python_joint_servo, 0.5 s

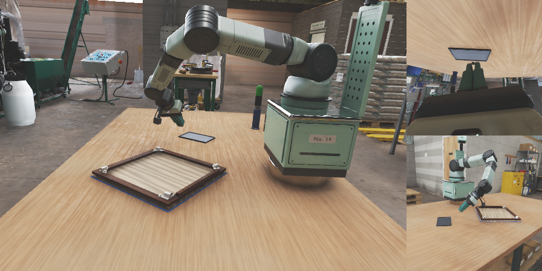R joints -16 75 -49 90 10 47 90, 420 -294 94, -40 -56 -72, 90 -40 -19, 6. Camera 373 879 396, -4 -96 -29, -100 3 5
arm.servo_j([-0.273, 1.307, -0.848, 1.563, 0.179, 0.813, 1.579])
arm.gripper.move(0.006)

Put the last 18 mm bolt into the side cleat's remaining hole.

arm.servo_j([-0.308, 1.111, -0.662, 1.646, 0.197, 0.837, 1.361])
arm.gripper.move(0.000)
